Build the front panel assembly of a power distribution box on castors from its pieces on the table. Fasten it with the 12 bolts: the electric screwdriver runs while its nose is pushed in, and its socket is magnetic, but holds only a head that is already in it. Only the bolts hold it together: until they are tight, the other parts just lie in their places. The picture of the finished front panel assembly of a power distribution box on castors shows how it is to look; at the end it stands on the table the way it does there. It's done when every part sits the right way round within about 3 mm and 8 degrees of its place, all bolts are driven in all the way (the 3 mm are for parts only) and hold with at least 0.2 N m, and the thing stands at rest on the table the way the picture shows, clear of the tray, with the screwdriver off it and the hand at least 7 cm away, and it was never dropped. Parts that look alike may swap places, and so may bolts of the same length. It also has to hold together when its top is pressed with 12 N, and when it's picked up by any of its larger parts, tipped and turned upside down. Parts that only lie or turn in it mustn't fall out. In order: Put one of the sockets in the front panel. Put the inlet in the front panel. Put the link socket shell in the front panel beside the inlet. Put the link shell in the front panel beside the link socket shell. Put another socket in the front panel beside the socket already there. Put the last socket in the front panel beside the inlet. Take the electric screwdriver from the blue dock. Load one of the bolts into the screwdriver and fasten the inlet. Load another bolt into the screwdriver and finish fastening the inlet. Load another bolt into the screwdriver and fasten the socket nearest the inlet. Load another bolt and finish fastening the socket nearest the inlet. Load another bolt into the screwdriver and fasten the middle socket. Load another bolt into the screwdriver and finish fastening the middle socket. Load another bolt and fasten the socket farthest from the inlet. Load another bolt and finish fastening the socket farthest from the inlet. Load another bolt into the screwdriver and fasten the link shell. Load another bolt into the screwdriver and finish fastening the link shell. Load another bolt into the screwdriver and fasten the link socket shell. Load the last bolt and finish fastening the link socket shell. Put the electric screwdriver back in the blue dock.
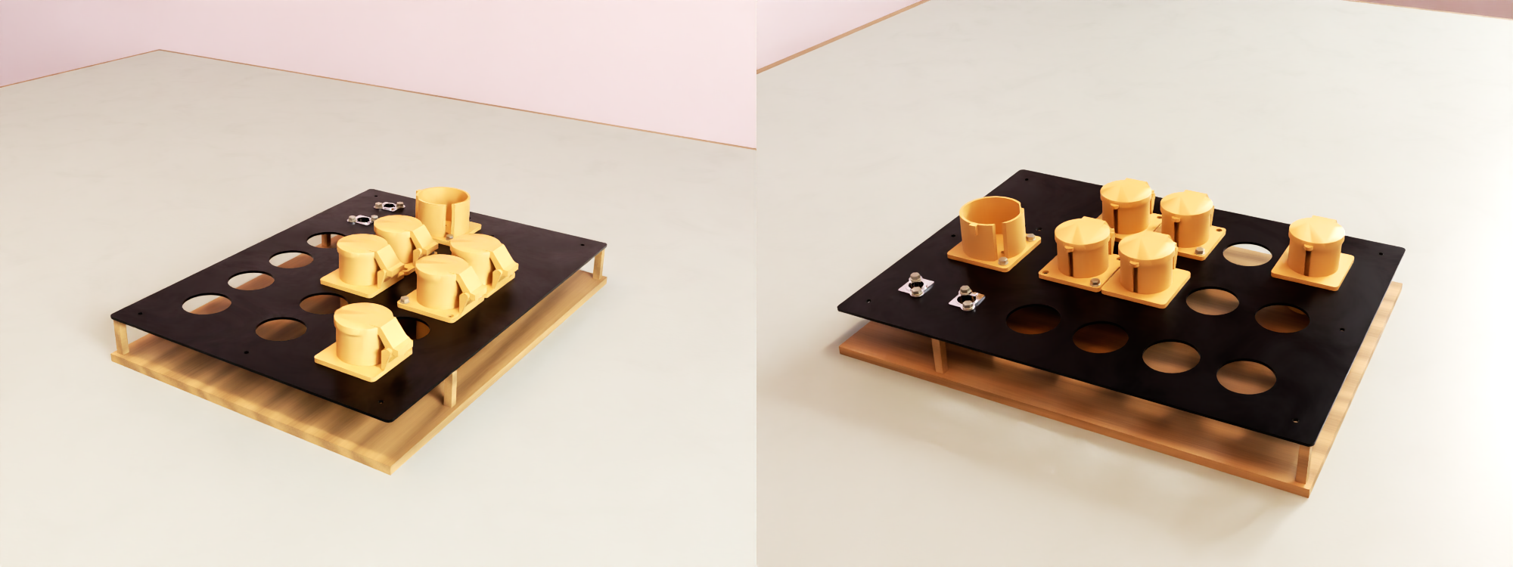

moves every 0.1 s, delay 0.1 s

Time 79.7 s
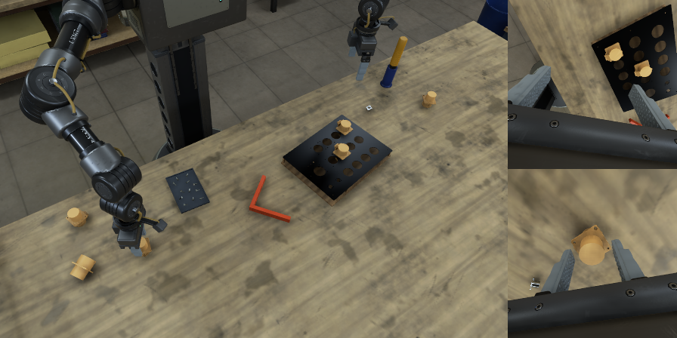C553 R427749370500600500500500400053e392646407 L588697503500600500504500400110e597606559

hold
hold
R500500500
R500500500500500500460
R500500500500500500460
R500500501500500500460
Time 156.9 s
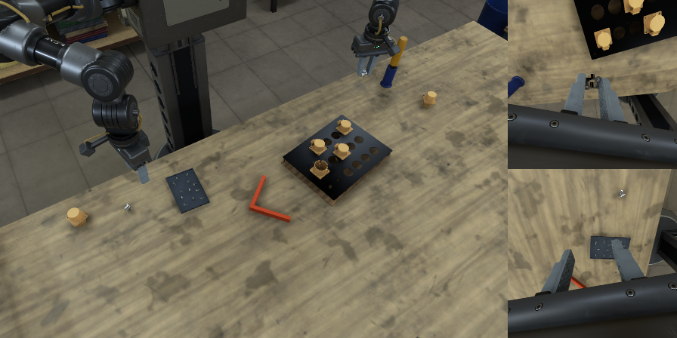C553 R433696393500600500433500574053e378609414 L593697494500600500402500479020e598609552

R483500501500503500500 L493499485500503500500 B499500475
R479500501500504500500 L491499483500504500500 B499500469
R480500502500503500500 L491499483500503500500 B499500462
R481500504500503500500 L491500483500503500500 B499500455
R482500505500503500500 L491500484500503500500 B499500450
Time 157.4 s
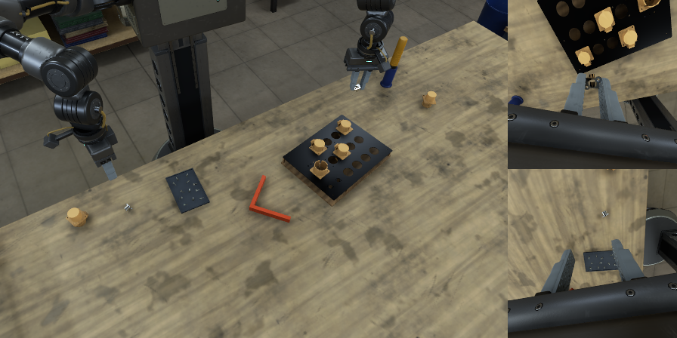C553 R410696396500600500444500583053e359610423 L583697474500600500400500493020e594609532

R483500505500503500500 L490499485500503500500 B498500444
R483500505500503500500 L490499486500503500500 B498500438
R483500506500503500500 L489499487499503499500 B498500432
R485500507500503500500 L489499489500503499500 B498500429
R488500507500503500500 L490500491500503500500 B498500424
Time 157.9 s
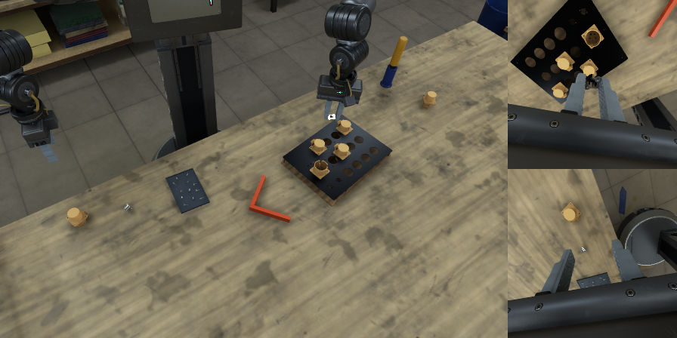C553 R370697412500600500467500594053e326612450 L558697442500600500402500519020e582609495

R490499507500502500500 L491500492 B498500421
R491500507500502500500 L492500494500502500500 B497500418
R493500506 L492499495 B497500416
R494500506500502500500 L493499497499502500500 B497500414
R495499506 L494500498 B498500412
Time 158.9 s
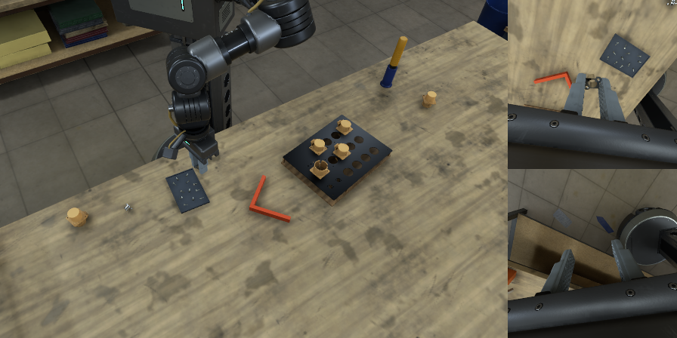C553 R300697489500600500532500595053e287614546 L466697398500600500434500575020e517609428

R501499498 L503499501 B497500416
R502499495 L506499500 B498500421
R503499492500499500500 L509500500500499500500 B498500423
R503499491500498500500 L510500499500498500500 B498500428
R502500489500498500500 L510500499 B497500433
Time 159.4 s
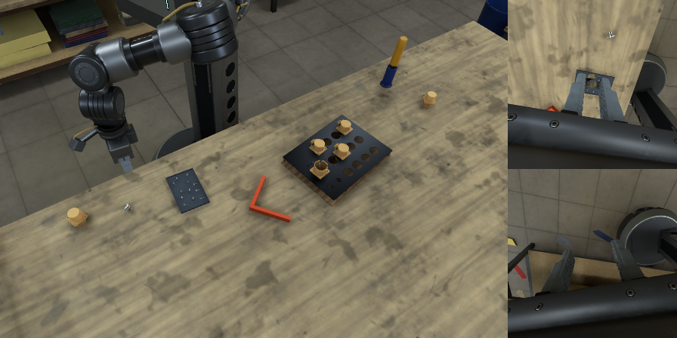C553 R287697534500600500558500581053e291614593 L421696399500600500459500591020e478609413

R502500488500498500500 L512500498500498500500 B498500438
R502499487500498500500 L513500497500498500500 B498500442
R501499486500497500500e499494487 L514500496500497500500 B498500448
R501500485 L515500495500497500500 B499500454
R500500484500497501500 L516500495500497500500e514498498 B499500461
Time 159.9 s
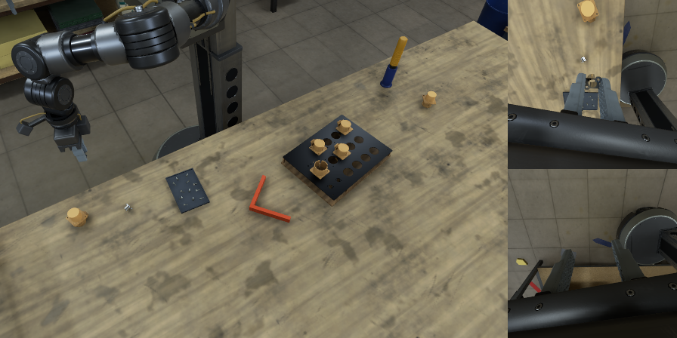C553 R287697564501600500572500569053e303612621 L393697407500600500476500597020e452609408

R500500483500497501500 L516500494501497500500 B499500467
R499499482500496500500 L517500494501497500500 B499500474
R499499481500497500500 L518500493500497500500 B500500481
R499499480500497500500 L519501492500496500500 B500500489
R499500479500496500500 L519500492500496500500
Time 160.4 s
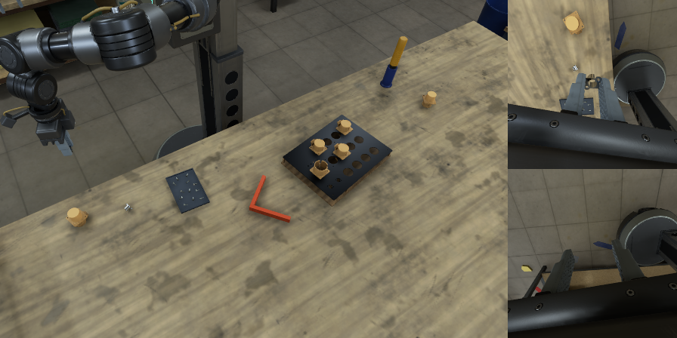C553 R288697574500600500576500565053e309611628 L385696411500600500482500598020e443609406

R499500480500496500500 L519500493500496500500
R500500485 L515500495
R500499491500499500500 L509500497
L504500499
R499500499
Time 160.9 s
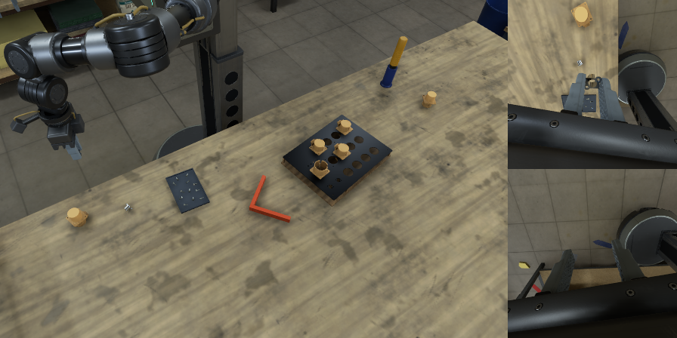C553 R287696567500600500573500568053e307610622 L391697408500600500478500598020e449610404

hold
L500500500500499500500
hold
hold
hold
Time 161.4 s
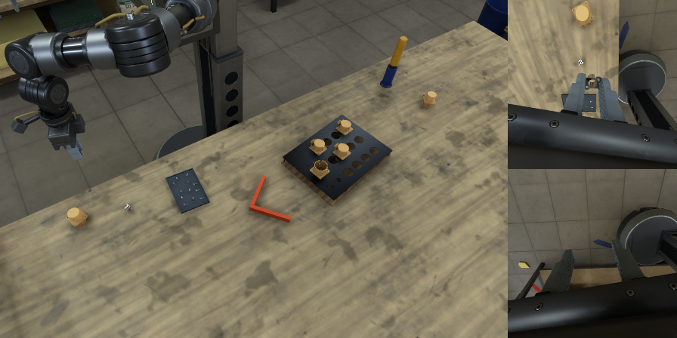C553 R287696567500600500573500568053e307610621 L392697408500600500477500597020e450610404

hold
B496500499
R500500502 L499500501 B485500496
R501499506500501500500 L497499502500501500500 B469500492
R504497511 L496497506 B456501488
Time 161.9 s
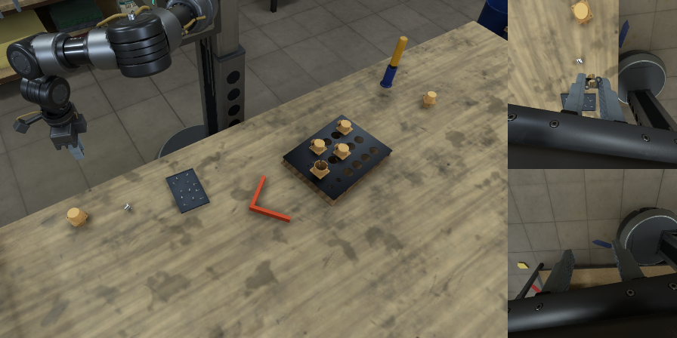C553 R289697569501600501573499568053e309610623 L393698410500600501477500597020e451610406

R506497514499502501500 L496496508499502501500 B452501486
R505497512 L497496507 B457501488
R500500501 L499499500 B471500494
R495503489501499499500 L501504493501499500500
R493504482501498499500 L504506490501498499500
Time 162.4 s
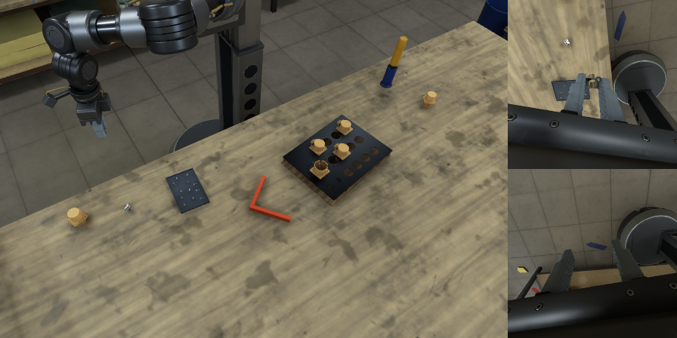C553 R309696590499600499577501563053e330611643 L404695426499600499483501599020e460610417

R495502486 L504504492
R499500495500499500500 L505500498
R503498503
hold
hold
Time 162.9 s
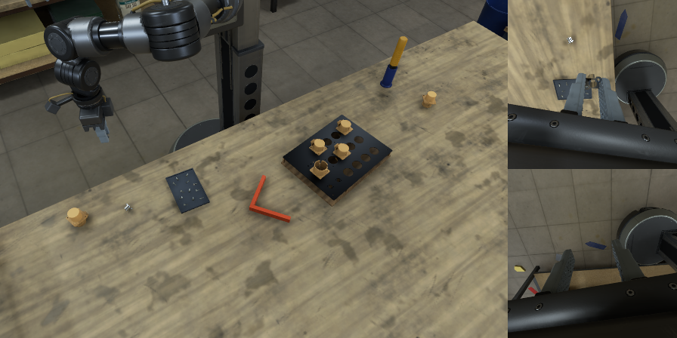C553 R308696586500600500576500565053e330610639 L406696423500600500481500598020e463610417

hold
hold
hold
hold
hold
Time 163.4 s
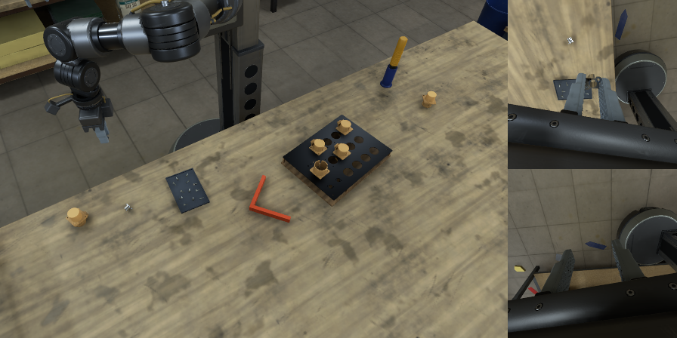C553 R307696585500600500576500565053e330610639 L405697423500600500481500598020e463610417

B500500501
R499500496 L502501498 B500500507
R499500491500498500500 L508500496500498500500 B501500515
R500500483500497500500 L516500494500497500500 B501500525
R501499478500496500500 L521500492500496500500 B501500533
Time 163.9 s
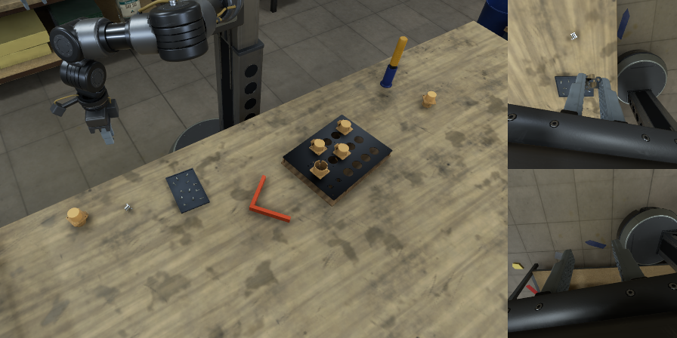C553 R306697579500600500573500568053e328610636 L411696420500600499477501597020e467610416

R501499476500496500500 L523501492501496500500 B501500541
R502499477500496500500 L523500494500496500500 B502500548
R502500478500496500500 L522500496500496500500 B502500556
R503500479500496500500 L521499497500496500500 B502500563
R504499481500497501500 L520500498500496500500 B502500568
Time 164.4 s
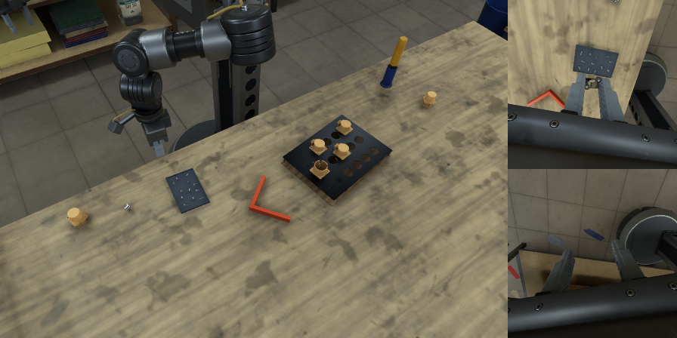C553 R308697541501600500555500584053e319610603 L447697411500600500455500589020e501612418

R505499483500497501500 L518500499500497500500 B503500573
R505499485500497500500 L516500500500497500500 B503500577
R505500487500497500500 L514500502 B503500581
R505500490500498500500 L512500503500498500500 B503500583
R505500492 L510499503 B503500586
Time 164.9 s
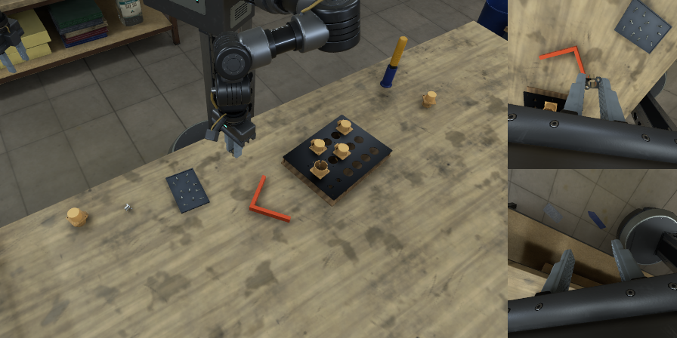C553 R325697491500600500525500597053e317610554 L498697413500600500429500570020e547614434

R505499495500499500500 L508499502500498500500 B503500586
R503499497 B503500586
L501499502 B503500586
L499500501 B503500583
R498500502 L497499499500501500500 B503500581
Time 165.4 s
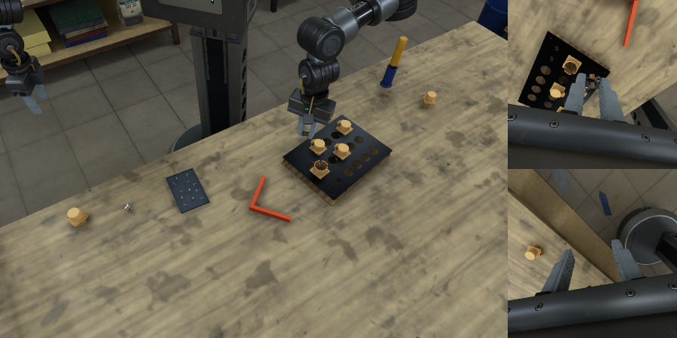C553 R357696449500600501493499600053e330610506 L546697431500600500410500543020e586615467

R496500504 L496500497 B503500578
R493500505499501500500 L494500496500502500500 B503500573
R491500506499502500500 L492500494 B503500568
R488500507500503500500 L490499492500502500500 B503500562
R486500508500503500500e489497508 L488499490500503500500 B502500555
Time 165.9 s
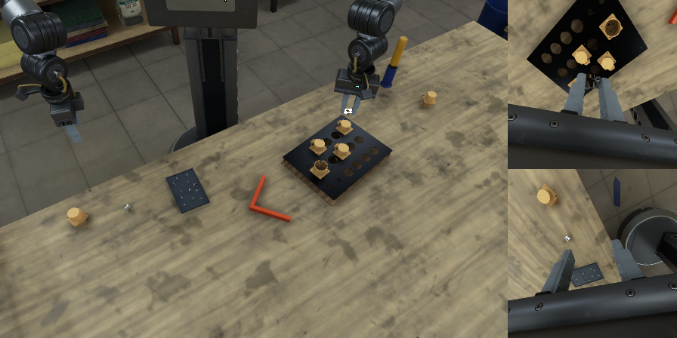C553 R389697425500600500469500595053e349610472 L577697453500600500402500520020e607614500

R484500508500503500500 L487499488500504500500 B502500547
R482500509500503500500 L486499486500503499500 B501500540
R480500509500504500500 L486499484500503499500 B501500531
R479500508500504500500 L486500483500504500500 B501500523
R478500508500504500500 L485500483499504500500e489494483 B501500514
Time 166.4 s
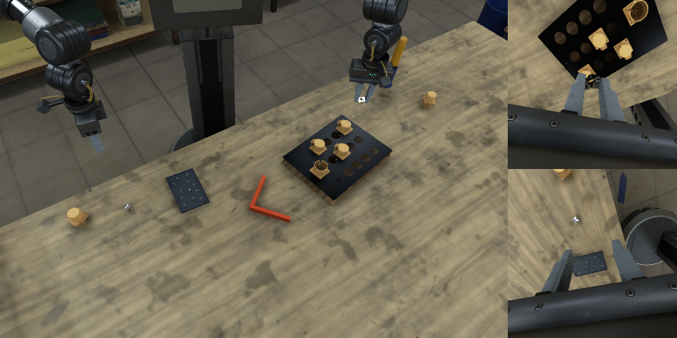C553 R402696418500600500460500592053e359610457 L586697464500600500401500511020e612612516

R478500509501504500500 L485500482499504500500 B500500506
R479500509500504500500 L485499483500504500500
R483500508500503500500 L487499487500504500500
R489500505500502500500 L491499491
R494500503 L496500495
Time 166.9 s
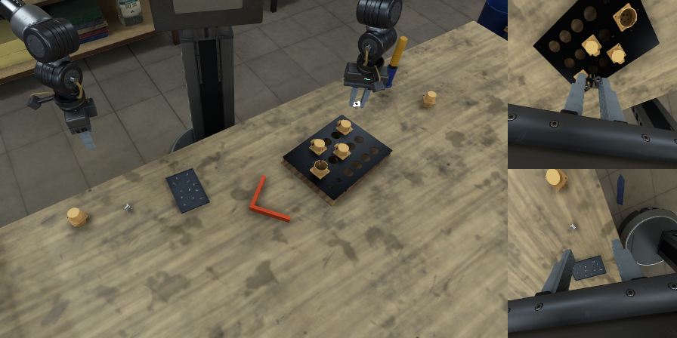C553 R395697421500600500464500593053e353611459 L581697458500600500401500516020e607610511

hold
hold
hold
hold
L500500500
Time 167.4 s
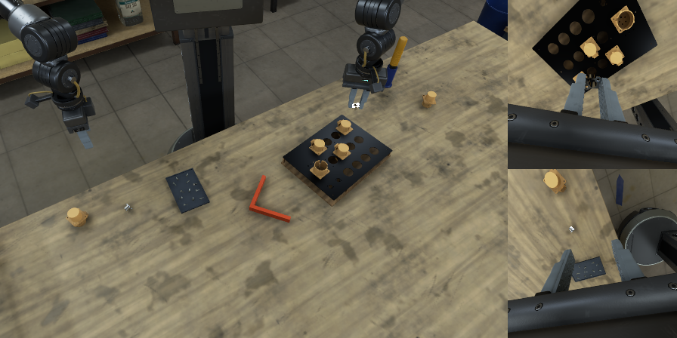C553 R394696421500600500464500593053e351611460 L581697457500600500401500516020e607610510

hold
L500500500
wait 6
L500500500500499500500
L500502499501495500500
L499505497501490500500
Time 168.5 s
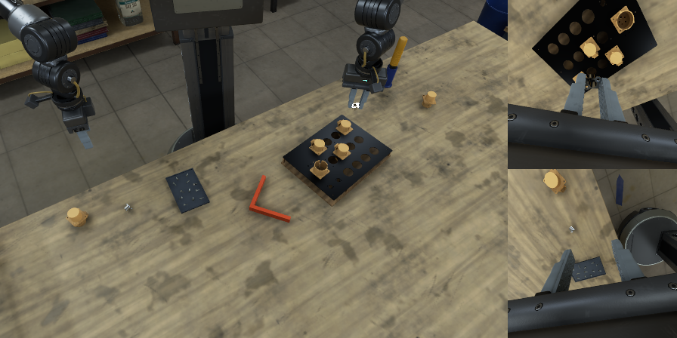C553 R394697421500600500464500593053e351611460 L581697457500600500401500516020e606610509

L499509494502485501500
L499510492502483501500
L499511492502481501500
L499511492502480500500
L499512492502479500500
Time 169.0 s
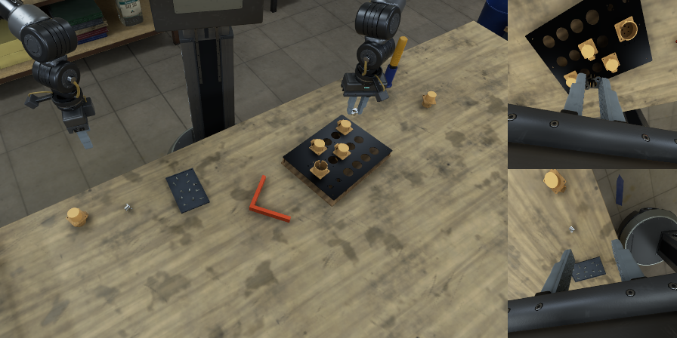C553 R394697421500600500464500593053e351611460 L580701454499600503400499491020e605613505

L499511492502480501500
L498510492502480501500
L498510492502480501500
L499511492503480501500
L499511492503480501500
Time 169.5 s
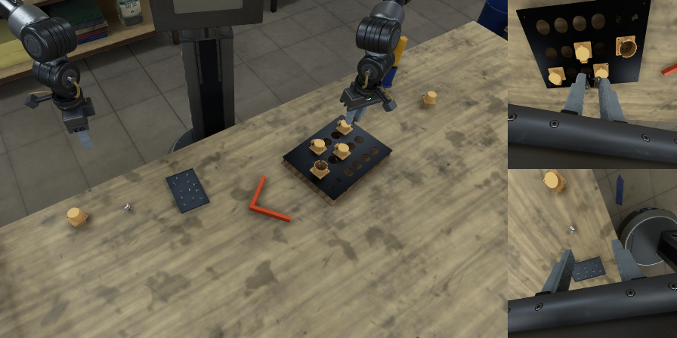C553 R394697421500600500464500593053e351611460 L579706450496600506410499457020e602618500

L499511491502480501500
L498511491502480500500
L499511492502480500500e493503491
L499511493502480501500e492500491
L499510492502480501500
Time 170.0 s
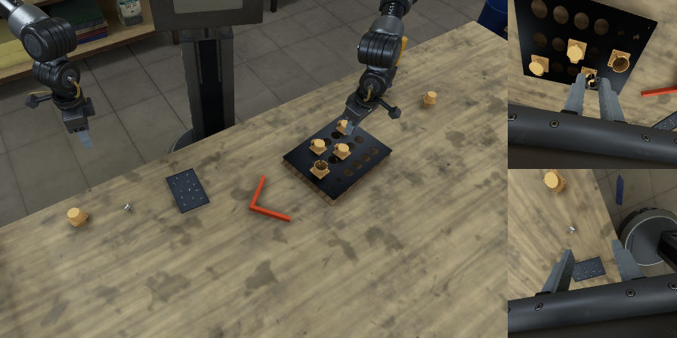C553 R394696421500600500465500593053e351611460 L579712446492599509430501429020e599623496

L498510492502480501500
L499511492502480501500
L499511492502480501500
L499511491502481501500
L498511492503480501500
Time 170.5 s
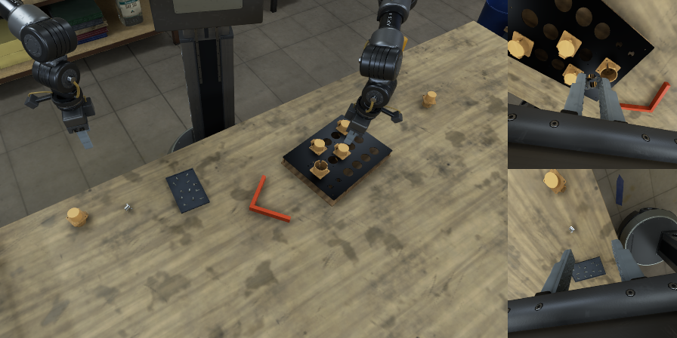C553 R394697421500600500464500593053e351611460 L578717442487599509458503409020e597626492

L498511491503480501500
L498511492502480500500
L498511491502480500500
L498511492502480501500
L499511491502480501500
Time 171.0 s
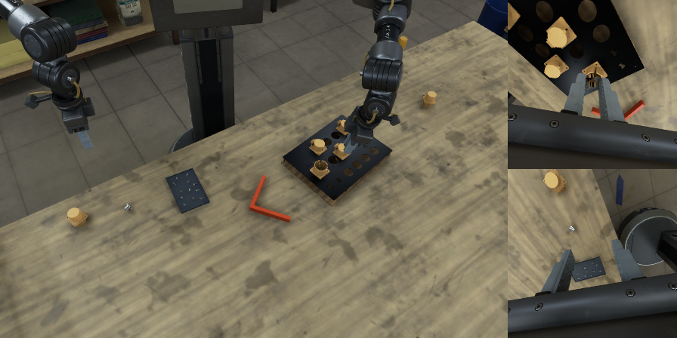C553 R394697421500600500464500593053e351611460 L577723438483598508491507401020e594633489

L499511491502480501500
L499511491503480501500
L499512491503480501500
L498514491502480501500
L499517491502481500500
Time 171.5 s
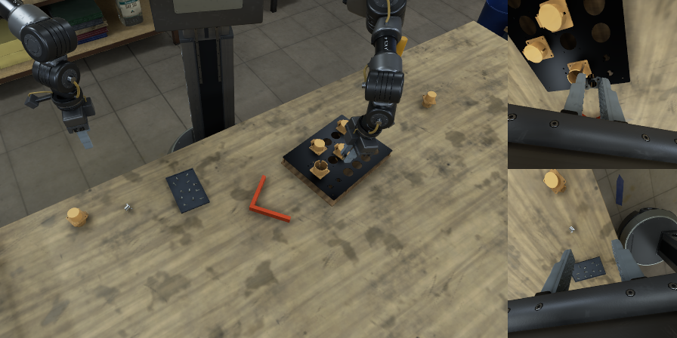C553 R394697421500600500465500593053e351611460 L576728433479598507525512404020e591639486

L499522491502482500500
L499526493502485500500
L499530496501490500500
L499528498
L500522499
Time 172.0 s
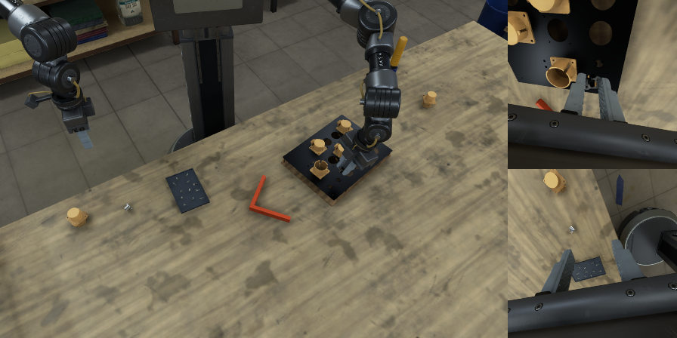C553 R394697421500600500465500593053e351611460 L576740429477597504550515415020e587649484

L500514499
L500507500
hold
hold
hold
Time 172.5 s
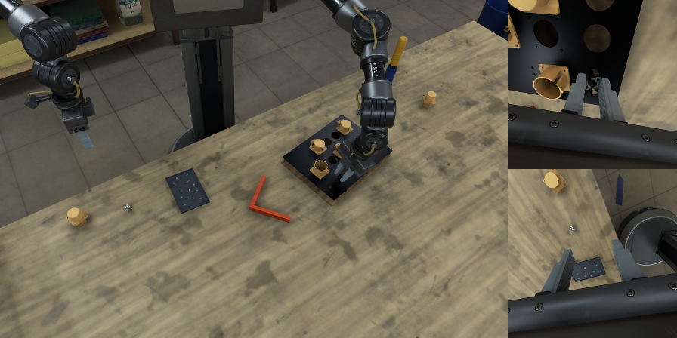C553 R394697421500600500465500593053e351611460 L576746429477597504551515415020e585653483

L500500500
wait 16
L500502500
L500504500500501500500
L500505501499502500500
L500504501
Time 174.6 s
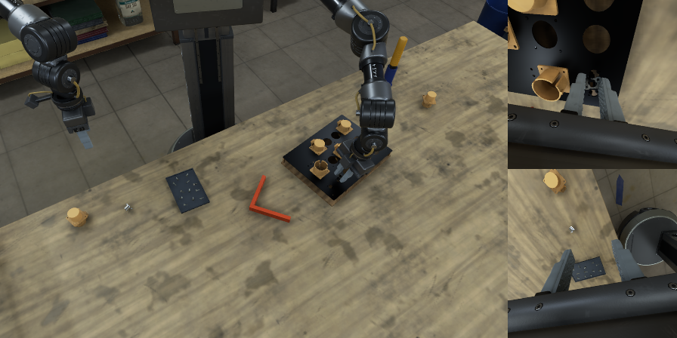C553 R394697421500600500465500593053e351611460 L576748429477597504550515415020e584654483

L500504501
L500503500
L500503500
L500503500
hold
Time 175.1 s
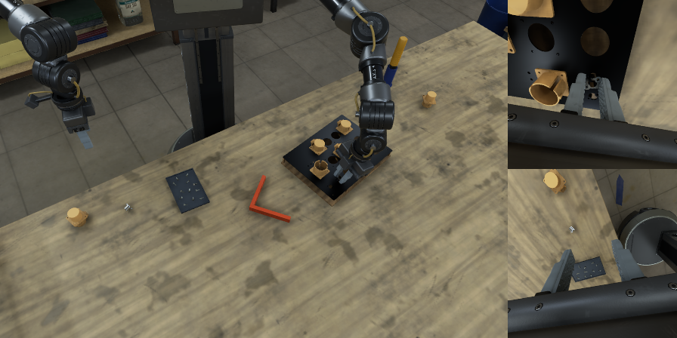C553 R394697421500600500465500593053e351611460 L576749429477597503549514414020e584655483

L501501500
L502501500
L503501500
L503501500500500499500
L502501500500500498500
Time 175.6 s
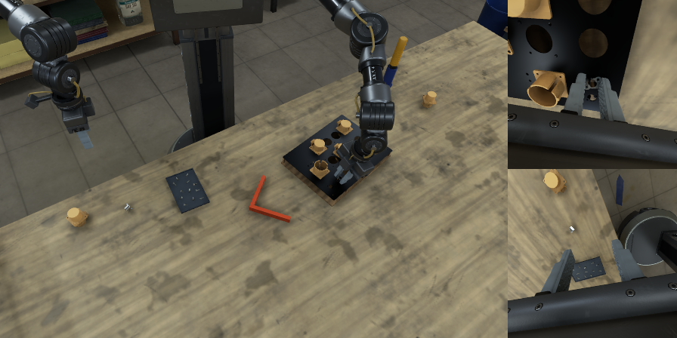C553 R394697421500600500465500593053e351611460 L576750429477597503549514414020e584655483

L502501500499500495500
L502501500499500493500
L502501500499500492500
L501501500499500491500e503493501
L501502500498500491500
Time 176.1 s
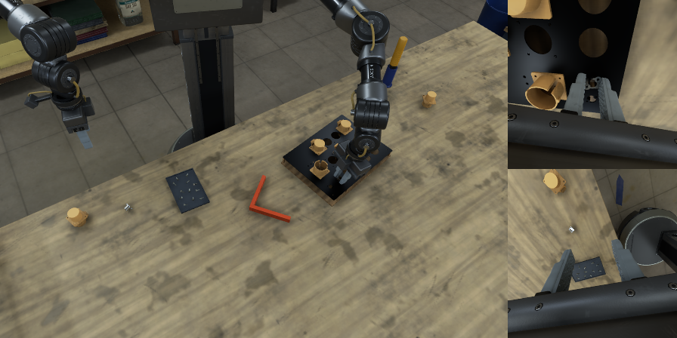C553 R394697421500600500465500594053e351611460 L576750429486599502550509414020e585655483

L501502500498500491500
L501501500498500492500
L500501500499500492500
L500501500
L500502500
